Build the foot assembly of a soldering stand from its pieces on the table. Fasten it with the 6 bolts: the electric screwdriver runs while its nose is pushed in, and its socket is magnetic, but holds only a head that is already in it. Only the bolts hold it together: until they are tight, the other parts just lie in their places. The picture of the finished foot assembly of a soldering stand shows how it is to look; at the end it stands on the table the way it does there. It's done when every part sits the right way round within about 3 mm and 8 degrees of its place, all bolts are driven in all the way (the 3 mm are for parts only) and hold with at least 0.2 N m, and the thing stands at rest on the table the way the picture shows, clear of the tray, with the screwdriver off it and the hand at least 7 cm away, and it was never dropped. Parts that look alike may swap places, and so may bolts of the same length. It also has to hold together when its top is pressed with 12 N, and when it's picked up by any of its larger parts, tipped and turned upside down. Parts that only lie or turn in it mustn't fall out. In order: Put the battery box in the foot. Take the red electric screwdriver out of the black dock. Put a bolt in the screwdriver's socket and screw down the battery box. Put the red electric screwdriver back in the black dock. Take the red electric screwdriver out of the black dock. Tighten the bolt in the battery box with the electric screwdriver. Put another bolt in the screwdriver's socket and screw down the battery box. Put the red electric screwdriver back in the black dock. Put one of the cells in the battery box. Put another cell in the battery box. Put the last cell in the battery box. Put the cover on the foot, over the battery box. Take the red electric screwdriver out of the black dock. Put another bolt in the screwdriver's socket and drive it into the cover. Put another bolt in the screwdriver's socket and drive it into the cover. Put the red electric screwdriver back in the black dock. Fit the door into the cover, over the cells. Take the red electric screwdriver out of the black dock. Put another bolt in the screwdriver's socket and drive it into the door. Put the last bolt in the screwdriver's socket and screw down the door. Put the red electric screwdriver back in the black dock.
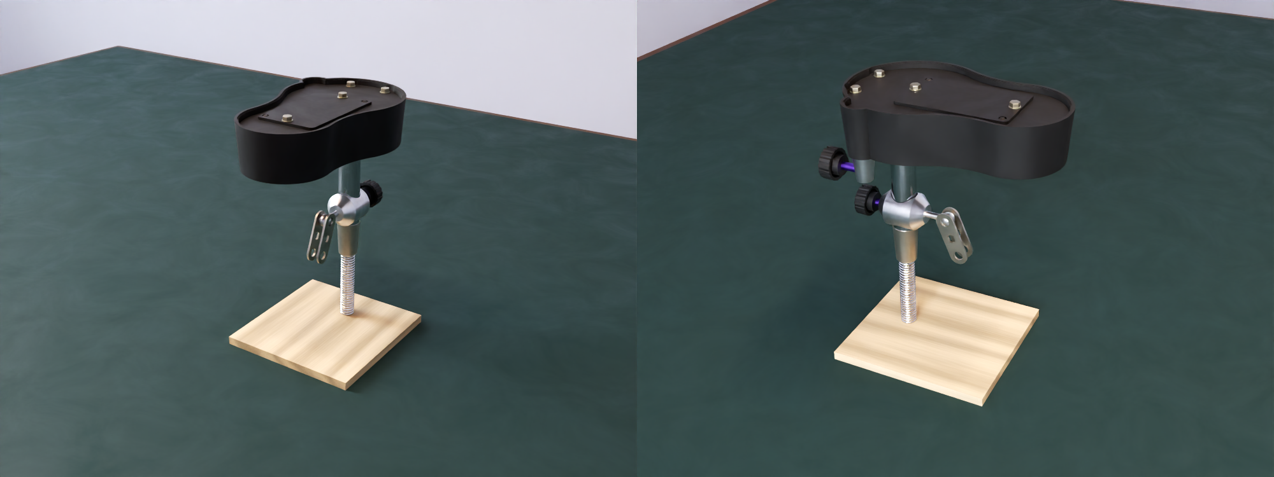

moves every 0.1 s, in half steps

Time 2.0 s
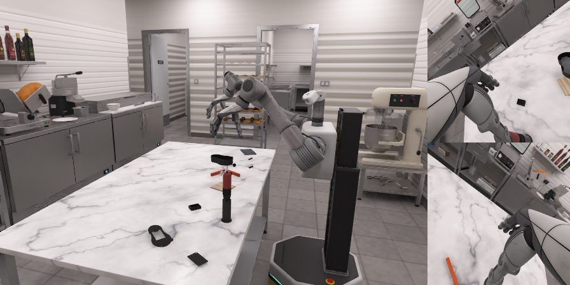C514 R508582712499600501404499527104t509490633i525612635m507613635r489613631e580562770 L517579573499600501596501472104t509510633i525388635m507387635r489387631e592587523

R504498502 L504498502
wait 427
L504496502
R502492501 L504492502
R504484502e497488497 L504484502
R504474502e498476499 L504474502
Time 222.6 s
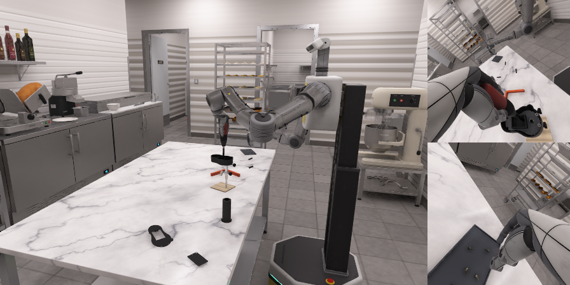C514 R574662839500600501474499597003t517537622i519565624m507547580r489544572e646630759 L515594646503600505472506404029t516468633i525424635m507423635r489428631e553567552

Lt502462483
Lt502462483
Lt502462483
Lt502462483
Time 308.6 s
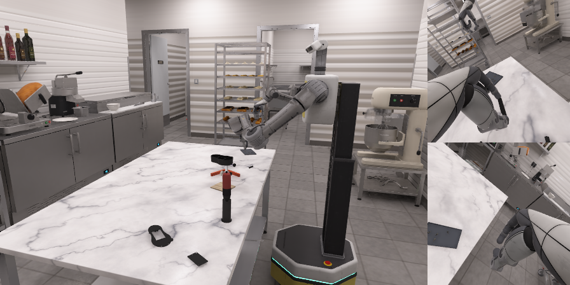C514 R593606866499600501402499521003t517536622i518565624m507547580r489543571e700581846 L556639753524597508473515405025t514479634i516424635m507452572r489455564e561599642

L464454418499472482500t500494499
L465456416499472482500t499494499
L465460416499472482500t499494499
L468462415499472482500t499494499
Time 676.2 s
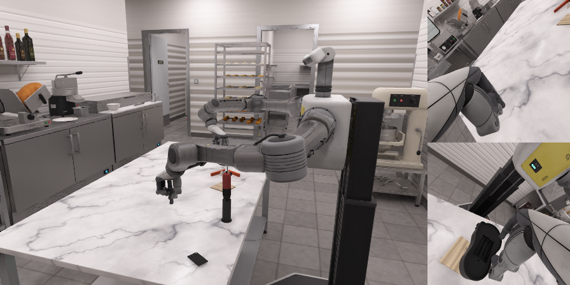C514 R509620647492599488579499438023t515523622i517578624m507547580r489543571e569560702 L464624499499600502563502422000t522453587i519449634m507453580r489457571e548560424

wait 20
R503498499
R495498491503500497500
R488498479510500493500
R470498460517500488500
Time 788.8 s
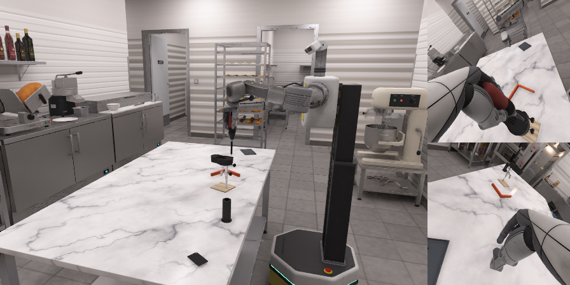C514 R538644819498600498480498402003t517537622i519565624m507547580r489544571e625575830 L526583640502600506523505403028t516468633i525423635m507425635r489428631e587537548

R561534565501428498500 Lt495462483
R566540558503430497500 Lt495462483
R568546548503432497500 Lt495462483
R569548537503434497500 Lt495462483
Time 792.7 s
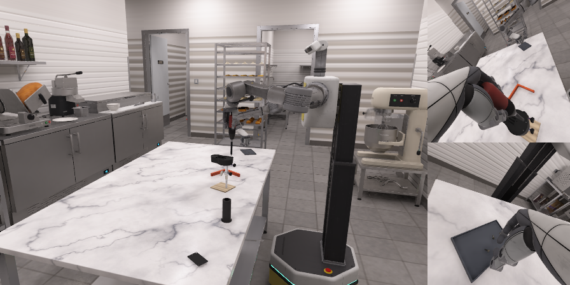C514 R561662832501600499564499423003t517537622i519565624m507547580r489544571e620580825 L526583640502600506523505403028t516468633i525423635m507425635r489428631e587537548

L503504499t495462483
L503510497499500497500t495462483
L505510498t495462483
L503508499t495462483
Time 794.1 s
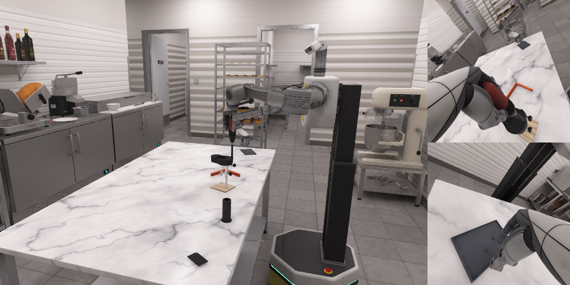C514 R561662832501600499564499423003t517537622i519565624m507547580r489544571e620580825 L526587640503600505523504403028t516468633i525423635m507425635r489428631e586539548

L502498501t494462482m500511496
Lt494462483
L502500501t494462483
Lt495462482
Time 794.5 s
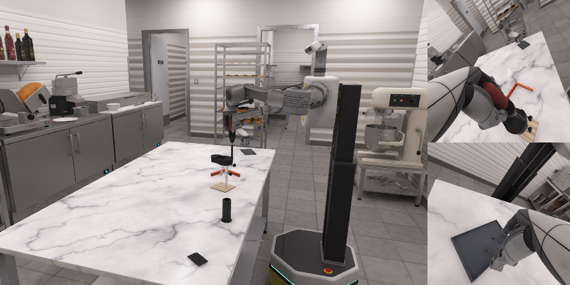C514 R561662832501600499564499423003t517537622i519565624m507547580r489544571e620580825 L526587640503600505523504403028t516468633i525423635m507425635r489428631e586540548

L502500501t495462482
Lt495462482
L504500502t494462483
L504502502t494462483
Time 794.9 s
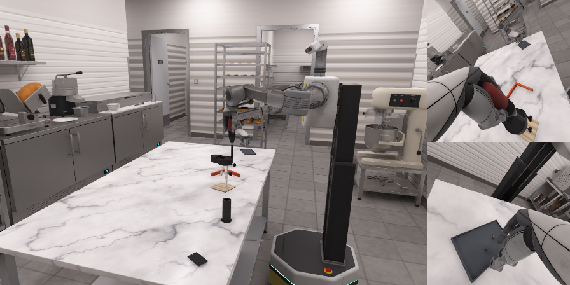C514 R562662832501600499564499423003t517537622i519565624m507547580r489544571e620580825 L526588640503600505523504403028t516468633i525423635m507425635r489428631e586540548

Lt494462483
L503504499t494462483
Lt494462483
Lt494463483
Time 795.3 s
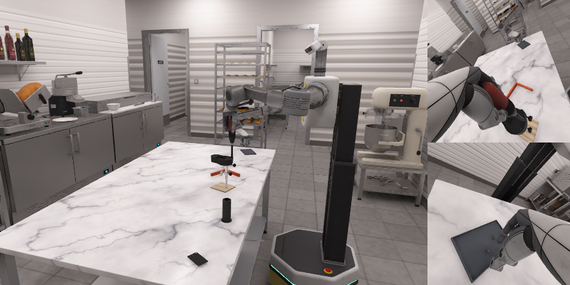C514 R562662832501600499564499423003t517537622i519565624m507547580r489544571e619580825 L526588641503600505523504403028t516468633i525423635m507425635r489428631e586541548

Lt494463483
Lt494463483
Lt494463483
L503500499t494463483
L503496499t494463483
L503494499t494463483
L503494499t494463483
L503492499t494463483
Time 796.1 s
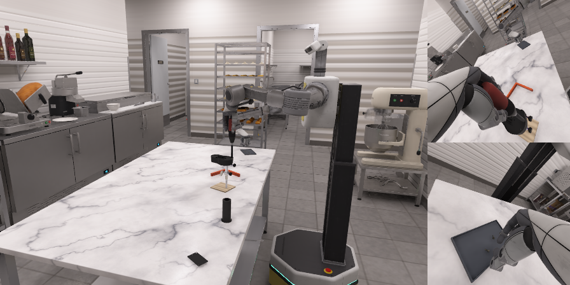C514 R561662832501600499564499423003t517537622i519565624m507547580r489544571e619580825 L526588640503600505523504403028t516468633i525423635m507425635r489428631e586540548

L503490499t494462483
Lt494462483
Lt494462483
Lt494462483
Lt494462483
Lt494462483
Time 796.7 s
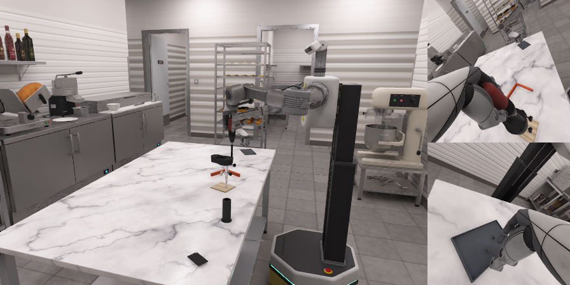C514 R562662832501600499564499423003t517537622i519565624m507547580r489544571e620580825 L525587640503600505523504403028t516468633i525423635m507425635r489428631e586540548

Lt494462483
Lt494462483
Lt494462483
Lt494462483
Lt494462483
L502498501t494462483
L502500501t494462483
L502500501t494462483i498528490
L502500501t494462483
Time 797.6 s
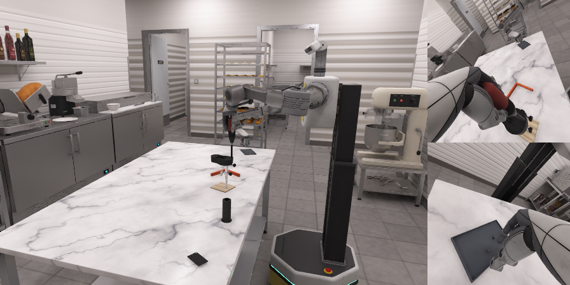C514 R561662832501600499564499423003t517537622i519565624m507547580r489544571e620580825 L525588641503600505523504403028t516468633i527423635m507425635r489428631e586540548

Lt494462483
L504500502t494463482i495527490
Lt495463482
L503502499t495463483
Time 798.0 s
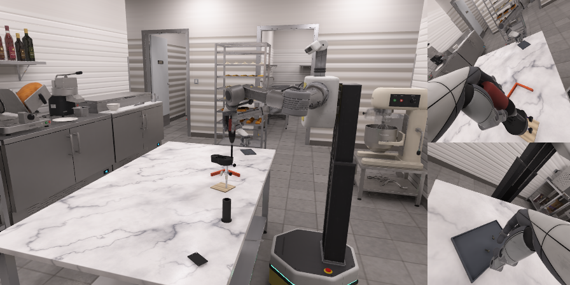C514 R562662832501600499564499423003t517537622i519565624m507547580r489544571e620580825 L525588641503600505523504403028t516468633i528423635m507425635r489428631e585541548

L503504499t495463483
Lt495463483
Lt495463483
Lt495463483
Lt495463483
Lt495463483
L503498499t495463483
L503496499t495463483
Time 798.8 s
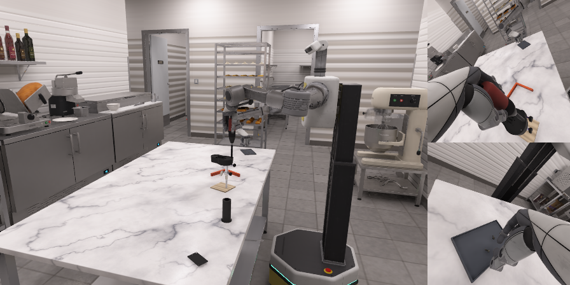C514 R562662832501600499564499423003t517537622i519565624m507547580r489544571e619580825 L525588641503600505523504403028t516468633i528423635m507425635r489428631e585541548

L503494499t495463483
L503492499t496463483
L503490499t496463483
L503488499t496463483
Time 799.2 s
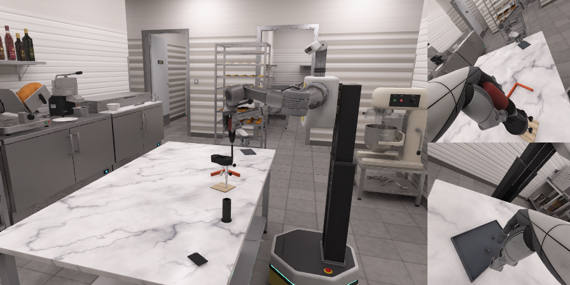C514 R561662832501600499564499423003t517537622i519565624m507547580r489544571e620580825 L525587641503600505523504403028t516468633i528423635m507425635r489428631e585540548

Lt496463483
Lt496463483i495528490
Lt496463483
Lt496463483
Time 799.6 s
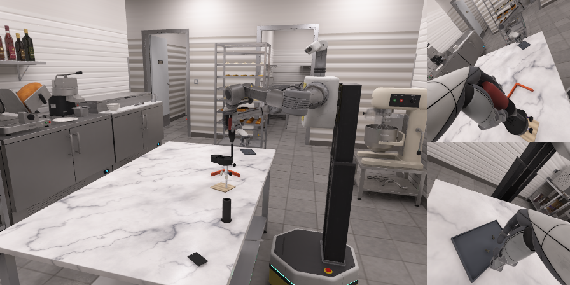C514 R562662832501600499564499423003t517537622i519565624m507547580r489544571e620580825 L525587641503600505523504403028t516468633i528424635m507425635r489428631e585540548

Lt496463483
Lt496463483
Lt497463484
Lt497463484
L502496501t497462483
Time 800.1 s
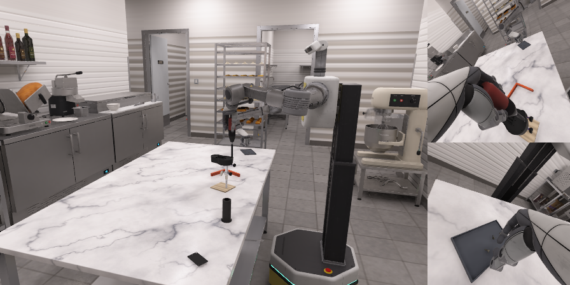C514 R562662832501600499564499423003t517537622i519565624m507547580r489544571e620580825 L525587641503600505523504403028t516468633i529424635m507425635r489428631e585540548

L498498499t497462483
L499500497t497462483
L501500498t497462483
L502500501t498462483
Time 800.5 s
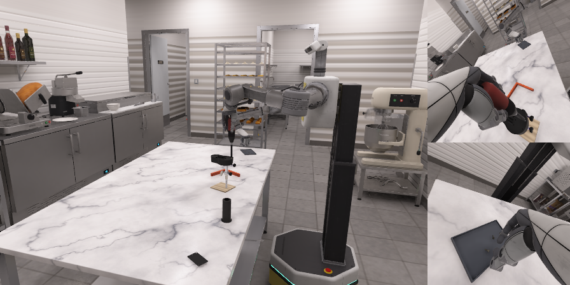C514 R561662832501600499564499423003t517537622i519565624m507547580r489544571e620580825 L524587640503600505523504403028t516468633i529424635m507425635r489428631e585541548

Lt498462483
L502500501t498462483
L502500501t498462483i494528489
Lt498462483
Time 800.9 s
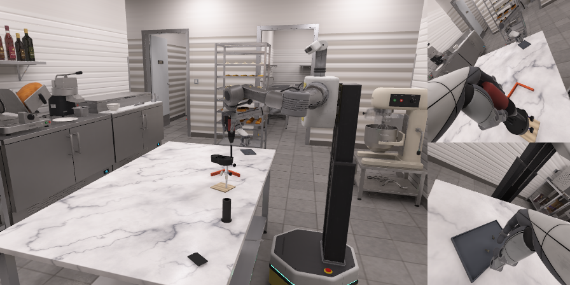C514 R562662832501600499564499423003t517537622i519565624m507547580r489544571e620580825 L524588641503600505523504403028t516468633i528424635m507425635r489428631e585541548

L502502501t498462483
Lt498462483
L503502499t498462483m500510497
Lt499462483
Lt499462483
Lt499462483
Lt499462483
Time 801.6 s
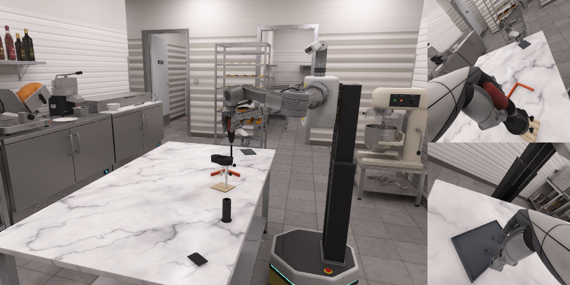C514 R562662832501600499564499423003t517537622i519565624m507547580r489544571e619580825 L524588641503600505523504403028t516468633i528424635m508425635r489428631e585542549

L503500499t499462483i494529489
L503498499t499462483
L503492497t499462483
L505488498t499462483
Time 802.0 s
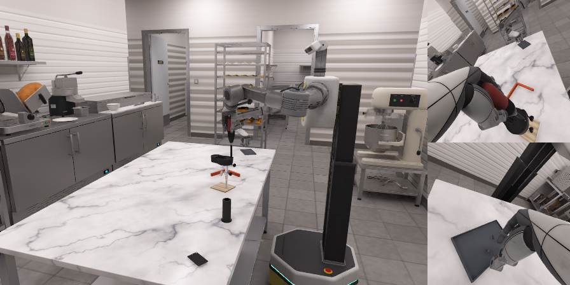C514 R561662832501600499564499423003t517537622i519565624m507547580r489544571e619580825 L524587641503600505523504403028t516469633i525423635m507425635r489428631e585541549

L505480498501500503500t499462483
L507476499502500505500t499462483
L510476498t499462483
L510480498t499462483
